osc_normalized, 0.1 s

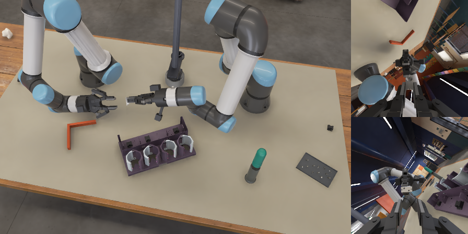R 342 -211 942, -2 97 25, 57 22 -80, 30. L 336 -107 984, 7 -97 -24, 79 -9 60, 14. Camera 1122 219 2011, -58 -11 -81, -19 98 0

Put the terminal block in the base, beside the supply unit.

[0.000, 0.047, 0.068, -0.015, -0.227, 0.029, 0.30, -0.011, -0.022, 0.089, -0.036, -0.234, 0.036, 0.82]
